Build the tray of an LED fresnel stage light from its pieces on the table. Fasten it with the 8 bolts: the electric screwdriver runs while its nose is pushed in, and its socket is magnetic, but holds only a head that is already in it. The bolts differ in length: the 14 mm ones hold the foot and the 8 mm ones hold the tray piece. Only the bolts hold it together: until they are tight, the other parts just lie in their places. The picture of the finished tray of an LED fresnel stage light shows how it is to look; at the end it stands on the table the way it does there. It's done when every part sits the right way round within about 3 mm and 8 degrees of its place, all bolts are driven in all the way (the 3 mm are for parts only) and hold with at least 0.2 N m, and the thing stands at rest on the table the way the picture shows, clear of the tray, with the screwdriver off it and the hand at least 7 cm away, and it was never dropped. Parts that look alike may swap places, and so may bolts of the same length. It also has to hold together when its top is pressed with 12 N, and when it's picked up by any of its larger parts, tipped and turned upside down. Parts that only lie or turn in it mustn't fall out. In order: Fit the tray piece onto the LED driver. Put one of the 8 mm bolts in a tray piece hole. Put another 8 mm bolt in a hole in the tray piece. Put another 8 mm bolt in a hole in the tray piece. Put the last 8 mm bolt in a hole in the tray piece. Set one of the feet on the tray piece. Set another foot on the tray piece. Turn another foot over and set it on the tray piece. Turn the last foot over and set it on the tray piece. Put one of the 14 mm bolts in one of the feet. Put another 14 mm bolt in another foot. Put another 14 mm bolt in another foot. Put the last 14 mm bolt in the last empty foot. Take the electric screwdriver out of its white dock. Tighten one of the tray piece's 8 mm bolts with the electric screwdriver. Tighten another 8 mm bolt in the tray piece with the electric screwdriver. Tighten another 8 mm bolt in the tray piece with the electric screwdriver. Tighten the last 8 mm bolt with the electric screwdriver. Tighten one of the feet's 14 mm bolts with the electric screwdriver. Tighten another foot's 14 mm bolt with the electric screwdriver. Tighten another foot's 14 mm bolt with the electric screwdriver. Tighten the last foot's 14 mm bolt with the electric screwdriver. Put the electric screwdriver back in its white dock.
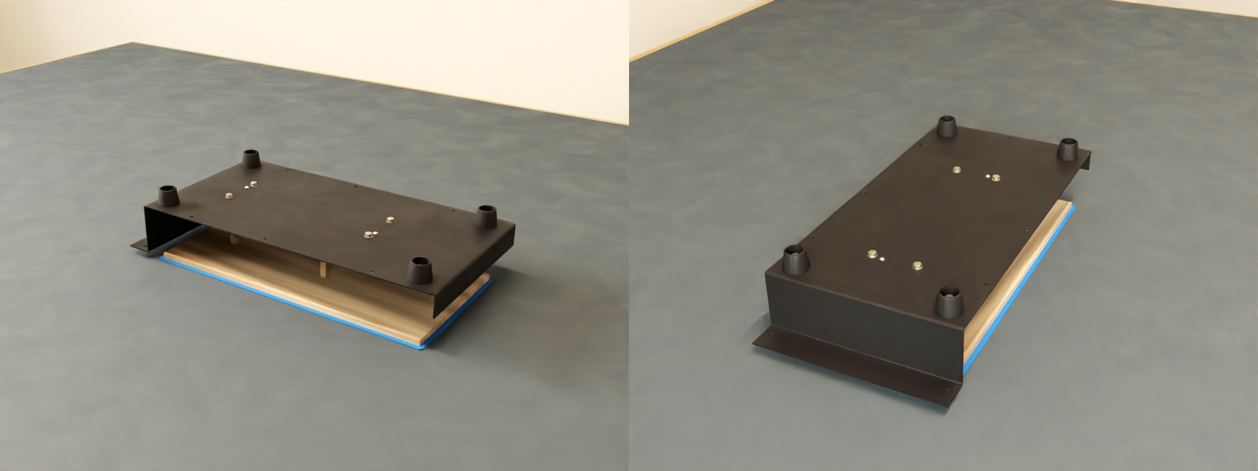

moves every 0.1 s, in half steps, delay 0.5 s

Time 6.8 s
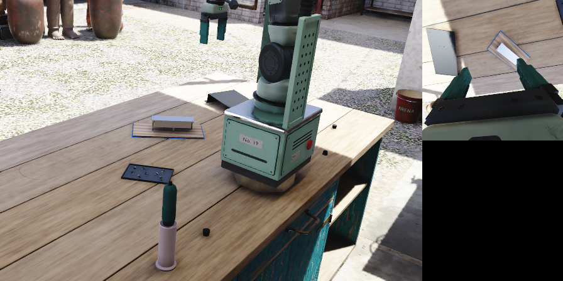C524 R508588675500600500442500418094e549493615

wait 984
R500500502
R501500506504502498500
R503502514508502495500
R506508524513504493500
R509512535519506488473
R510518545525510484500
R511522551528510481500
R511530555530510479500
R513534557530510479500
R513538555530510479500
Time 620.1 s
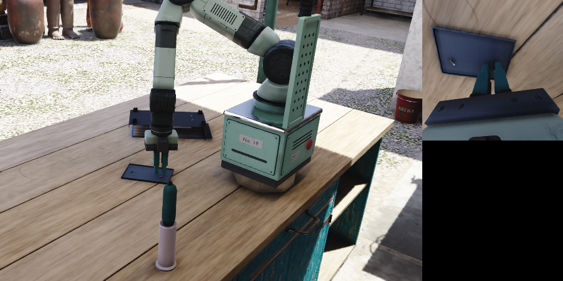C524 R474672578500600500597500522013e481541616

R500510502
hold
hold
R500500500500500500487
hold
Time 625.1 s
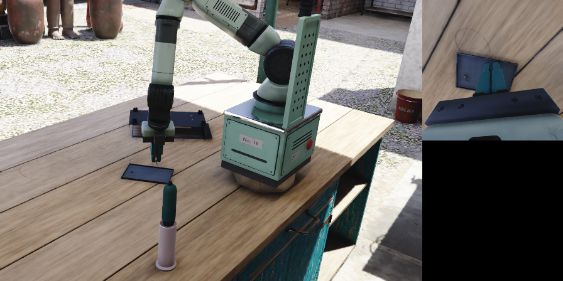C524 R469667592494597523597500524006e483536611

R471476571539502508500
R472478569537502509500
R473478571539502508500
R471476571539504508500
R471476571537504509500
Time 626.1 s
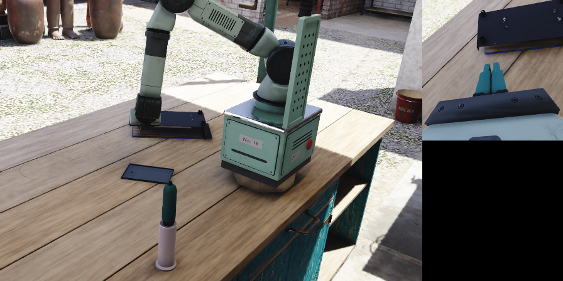C524 R453654631484557581598500519006e479542599

R484500542522500504500
R489510529516500502500
R492516517510500503500e491536507
R497520506
R500518502
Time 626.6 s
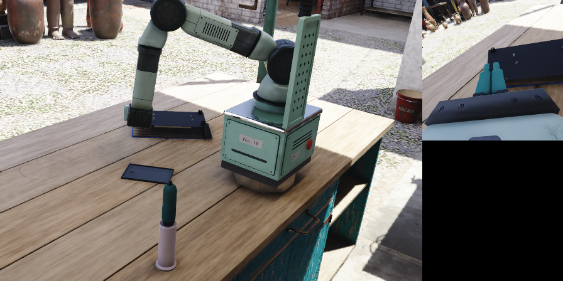C524 R445649650484526595599500517006e474553597

R500514500
R500508500
R500504500
hold
hold
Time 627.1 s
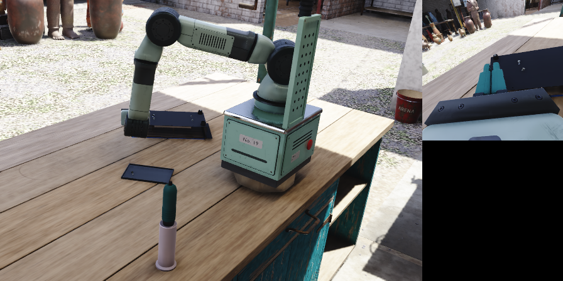C524 R443652655484515597599501516006e471564597

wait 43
R500504502
R500506502
hold
R500504500
R500506500
hold
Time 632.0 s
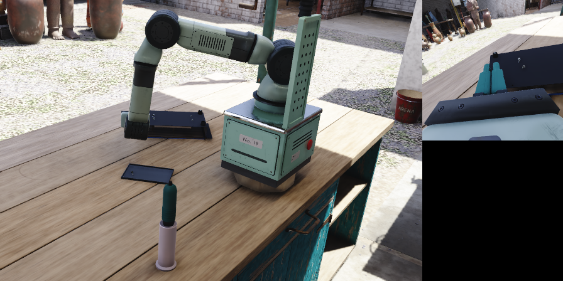C524 R443654655484515597599501516006e471565597

hold
hold
hold
hold
hold
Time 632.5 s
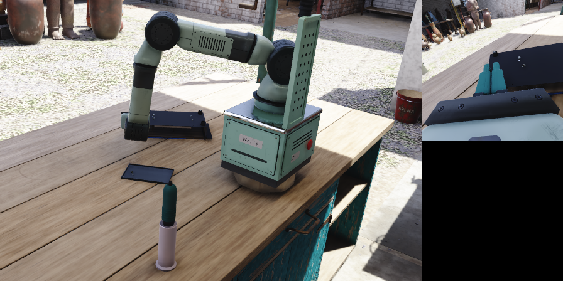C524 R443655656484515597599501516006e471567597

hold
hold
hold
hold
R500498500
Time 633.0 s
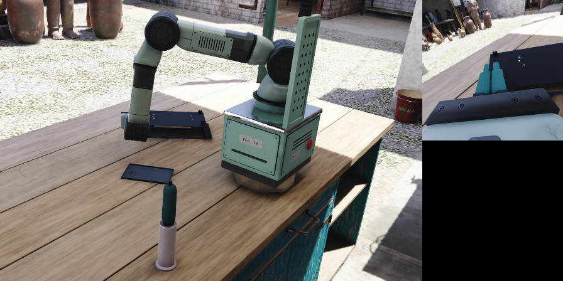C524 R443655656484515597599501516006e471567597

R502498500
hold
R502502500
R502504500
hold
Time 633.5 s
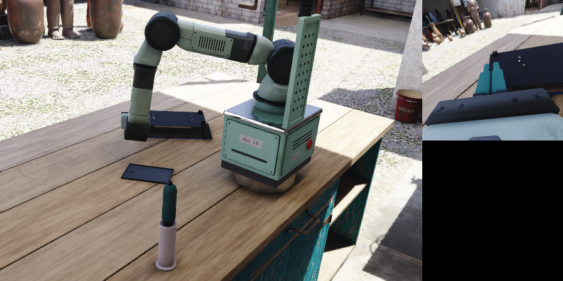C524 R443655656484515597599501516006e471567597

hold
hold
hold
hold
hold
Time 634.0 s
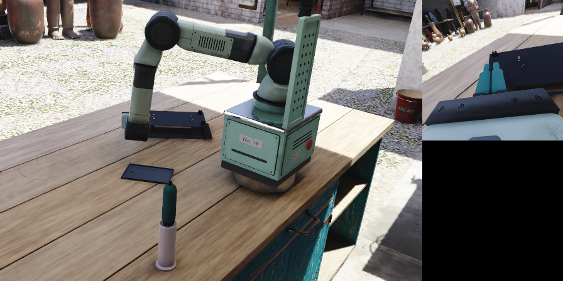C524 R443655656484515597599501516006e471567597

R500502500
hold
hold
R500498500
R500494500
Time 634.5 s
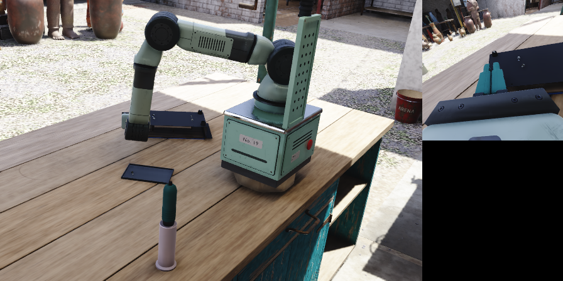C524 R443655656483515597599501517006e471567597

hold
hold
R498502500
R500504500
R500504500
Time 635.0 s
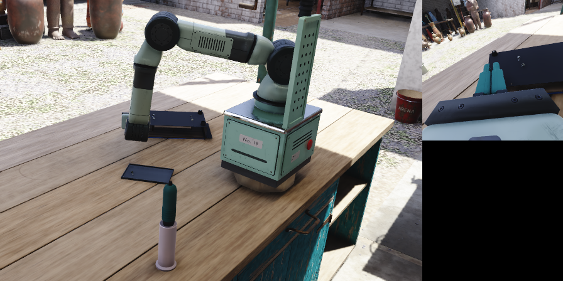C524 R443655656484516597599501516006e471567597

hold
hold
hold
hold
hold
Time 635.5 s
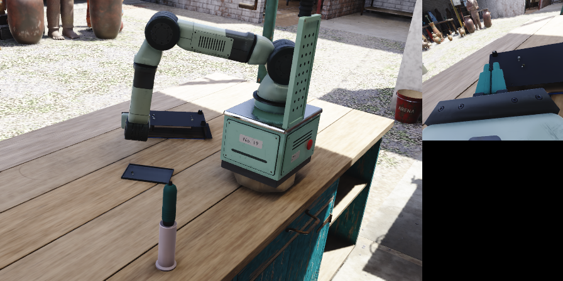C524 R443655656484515597599501516006e471567597

hold
hold
hold
hold
hold
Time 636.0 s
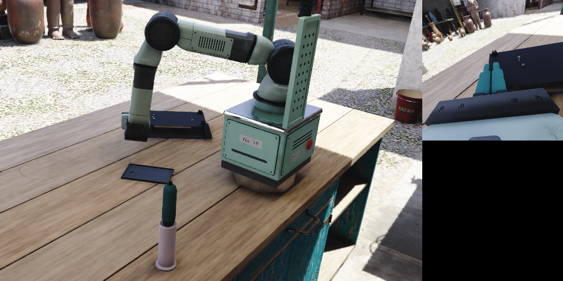C524 R443656656484515597599501516006e471567597

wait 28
R500502500
R500504498500500500514
R500502498500500500504
hold
hold
hold
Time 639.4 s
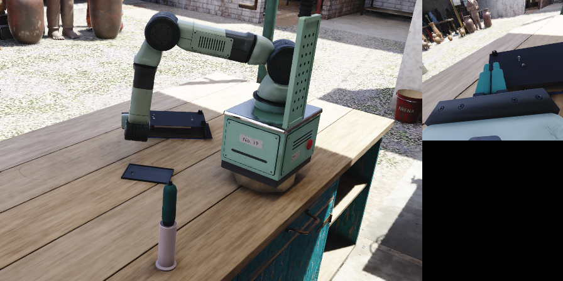C524 R443656656484515597599501516006e471567597

R500496500
R500490500
R500482500
R497476494496500498500
R494472480492498499500
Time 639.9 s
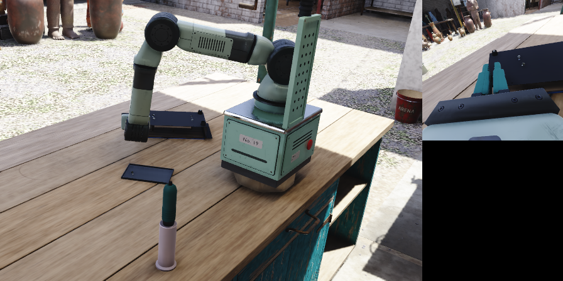C524 R443656655484515597599501516010e471567597

R495470466486498497532
R495474450478498496500
R494480438471498495500
R495486424465496493500
R498492418463494491500
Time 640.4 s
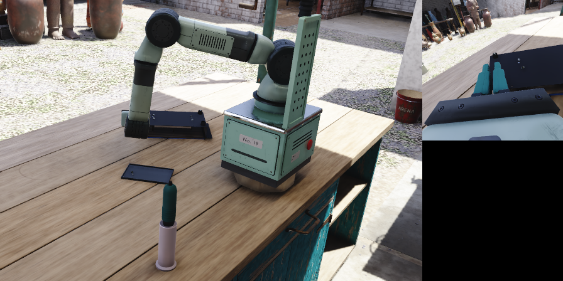C524 R443652655484517597599500517010e471563597

R500500418463496491500
R500506420463496491500e522458516
R505510421461496492500
R508516421461496492500
R511520423463496491500
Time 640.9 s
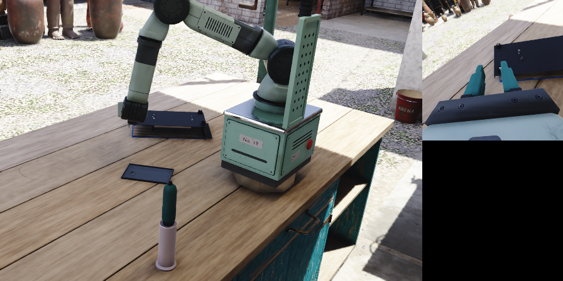C524 R442646640482539591598500519041e477546596

R514524420463496491500
R516528420463496489500
R516534418463494489500
R519542424463496489500
R521550426465496489500
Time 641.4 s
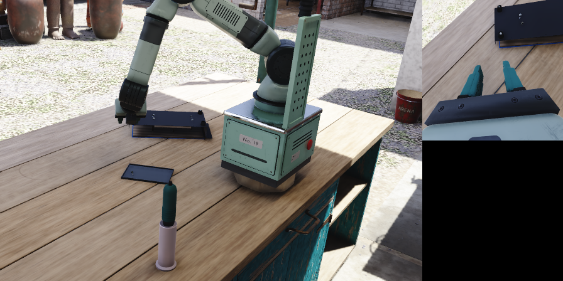C524 R443648618483569571597500524042e482535599

R518554438471496491500
R517554446475496492500
R515546464482498496500e483534516
R510536479488500497500
R503524492
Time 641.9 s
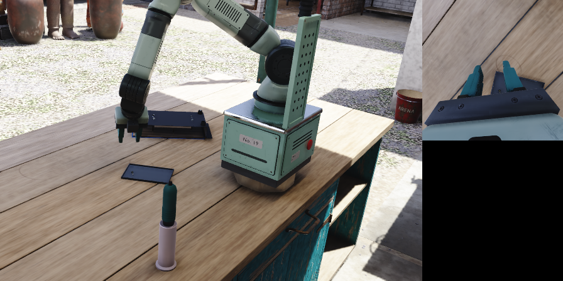C524 R447656596488590543596500528042e483534603

R500514498
hold
hold
hold
hold
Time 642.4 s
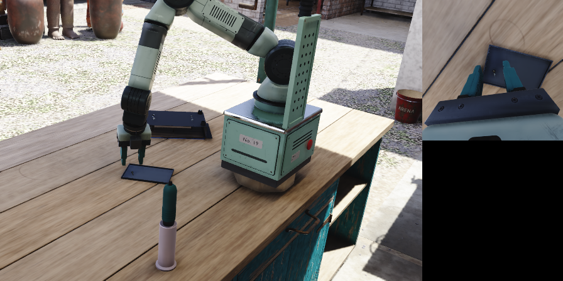C524 R452669584493597524595500530042e479543607

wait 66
R500502500500498500471
R498504500
R498506502500500500500
R500508502
R500510500
R500510500
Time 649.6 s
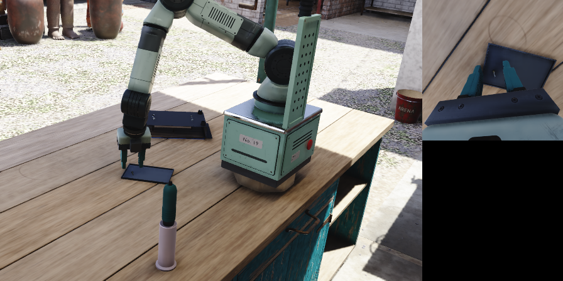C524 R451671584493597523595500530042e478544607

R500510500
R500512500
R500510500
R500506500
hold
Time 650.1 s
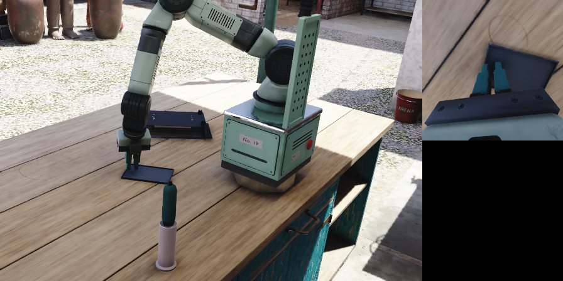C524 R451673584493597523595500530013e477546606

hold
R500500500500500500487
hold
hold
hold
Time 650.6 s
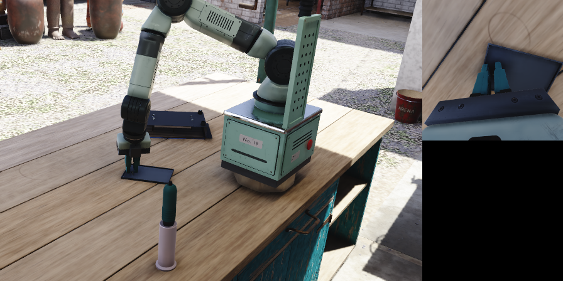C524 R451675584493597523595500530013e476548606

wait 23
R500496500
R500492500
R503484506502502500500
R505478514506504499500
R508474525510508499500
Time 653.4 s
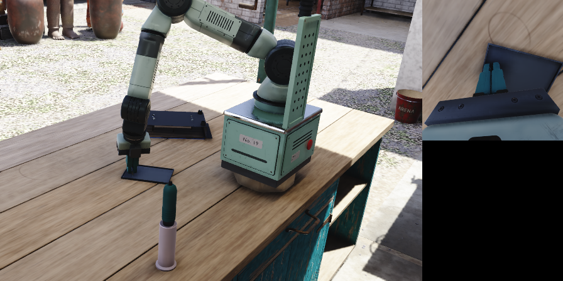C524 R451675584493597523595500530006e476548606

R510470541514512497500
R515470557520518496500
R525474568526522498500
R529478572530522497500
R529480574532522495500
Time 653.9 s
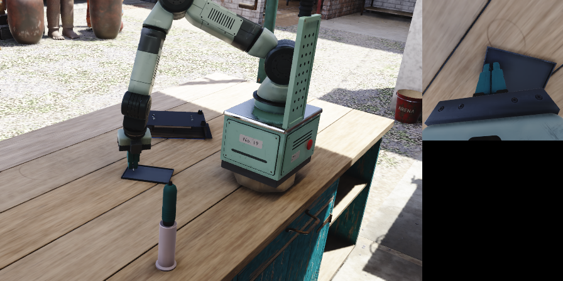C524 R452672585493597525596499529006e478545606

R531478573532524497500e500502498
R533478571532524497500
R535478571532522497500
R535478567532520497500
R536478565532520497500
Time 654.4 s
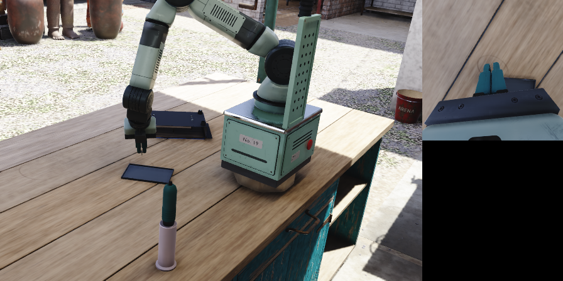C524 R458664603502588547599492510006e480540605

R536480561534520497500
R538480559534520497500
R538482557534518497500
R537482555534516497500
R539480552534516495500
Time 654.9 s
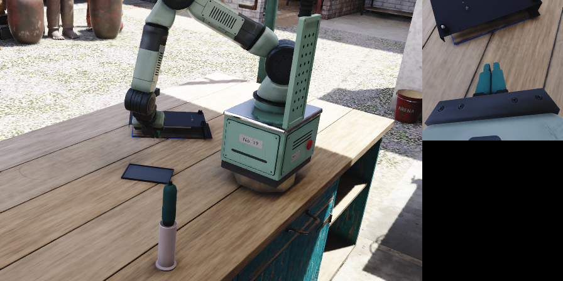C524 R467658622516571568599491486006e479541604

R543478550534516495500
R545478548536516495500
R547476546535514493500e488536505
R549474546533514491500
R552478543531514489500
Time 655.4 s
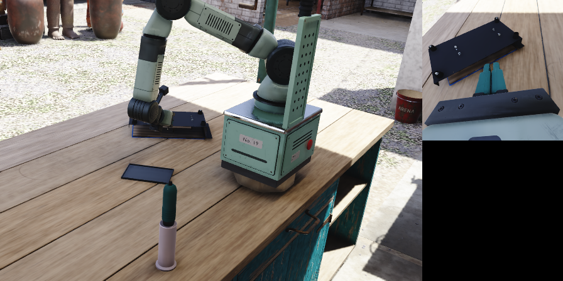C524 R477653638531546583594495467006e477547601

R558484543531516487500
R562496540527516485500
R558508535519514486500
R547520526511512489500
R534528517505508491500
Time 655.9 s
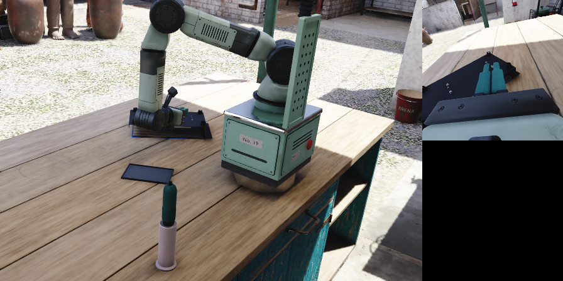C524 R490647651545516588589502454006e473555602

R521530510504504496500
R508526503
R500522500
R498516498498500500500
R500510500
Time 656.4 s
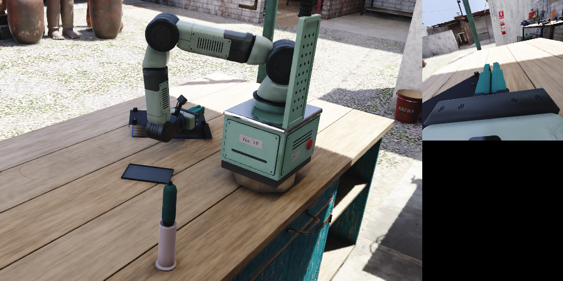C524 R504648660557494582582502443006e471569606

hold
hold
hold
hold
hold
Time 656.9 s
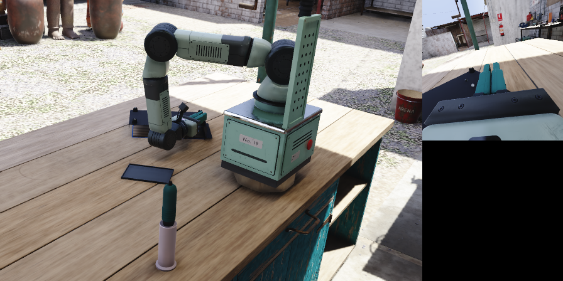C524 R506654661558492581582501442006e470577607

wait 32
R500502500
R502504502
R502504502
R500504502
R500504502
hold
R500502500
hold
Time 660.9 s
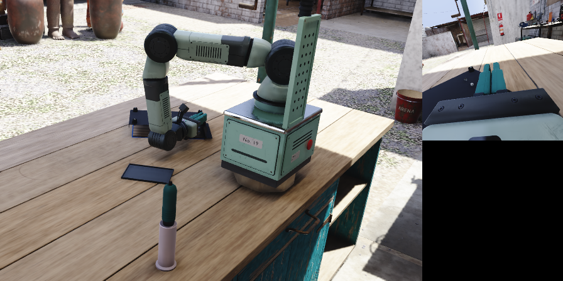C524 R506655661558492581582501442006e470578607

hold
hold
hold
hold
hold
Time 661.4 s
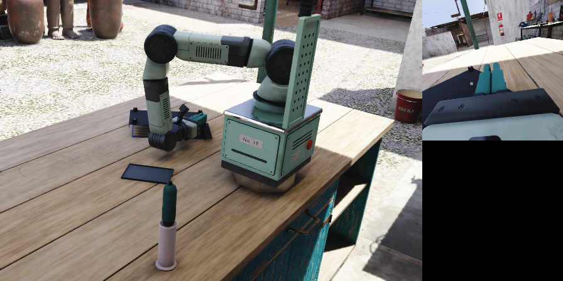C524 R506655662558492581582501442006e470579608

hold
hold
hold
hold
hold
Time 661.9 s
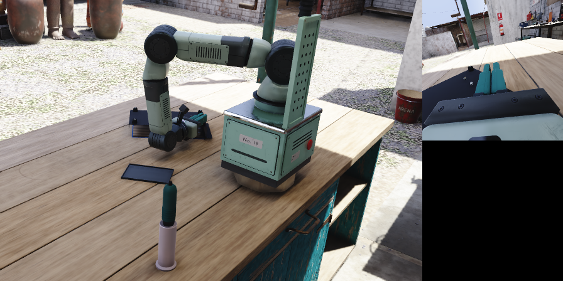C524 R506656662558492581582501442006e470579608

hold
hold
hold
hold
hold
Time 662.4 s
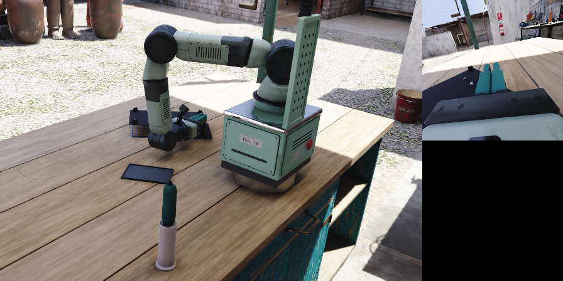C524 R506655662558492581582501442006e470579608

hold
hold
hold
hold
hold
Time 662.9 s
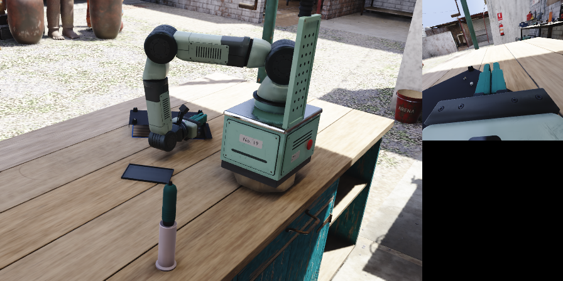C524 R506655662558492581582501442006e470579608

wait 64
R500502500
R500504500500500500515
R500504500500500500504
hold
hold
hold
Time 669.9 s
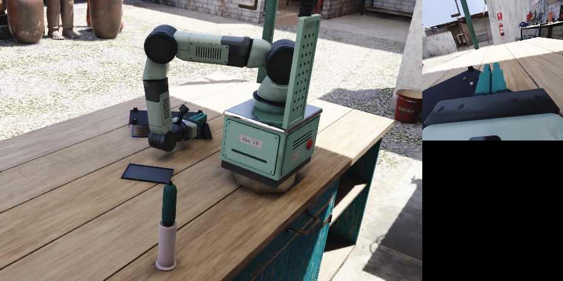C524 R506656662558492581582501442006e470579608

R500496500
R500492500
R500486500
R498480496
R494472484498500502500
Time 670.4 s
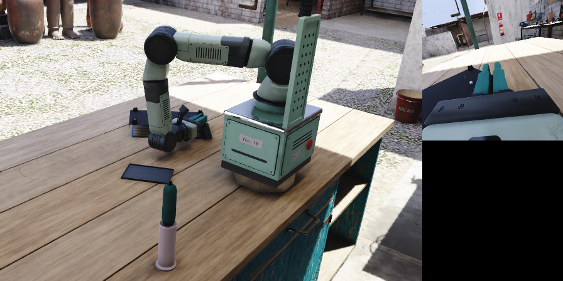C524 R506656662558492581582501442010e470579608

R489464471499500506540
R483462453497500510540
R478462438493500513540
R473460424491500515540e513432469
R470460413492498517527
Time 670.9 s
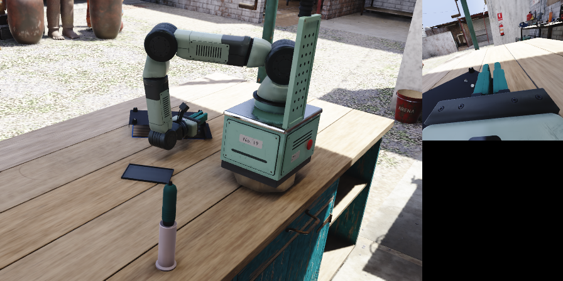C524 R506654662558492581582501442010e470576607

R469460407490498517500
R471460402487498515500
R471464402485498515500
R472466400484496518500
R472468400484496518500
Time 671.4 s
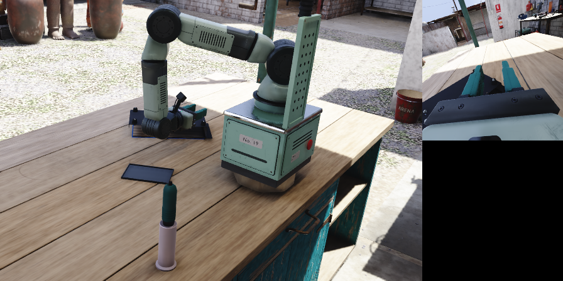C524 R501643647557503582582506443046e472560600

R475470402481496516500
R477472402481494514500
R479470402481494514500
R479470402479494514500e530462479
R479472402479492514500
